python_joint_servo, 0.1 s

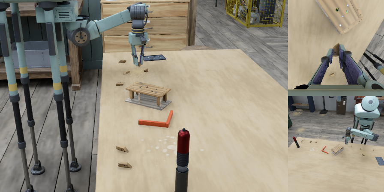R joints -21 105 73 115 69 98 -25, 544 -266 164, 0 0 -100, -96 -30 0, 17. Torso joints 580. Base. Camera 429 -2030 760, 7 91 -41, 100 -8 0
arm.servo_j([-0.360, 1.841, 1.272, 2.001, 1.199, 1.717, -0.438])
arm.gripper.move(0.017)
torso.move(0.580)
base.move(0.000, 0.000, 0.000)

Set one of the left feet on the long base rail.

arm.servo_j([-0.239, 1.821, 1.283, 1.967, 1.226, 1.728, -0.216])
arm.gripper.move(0.000)
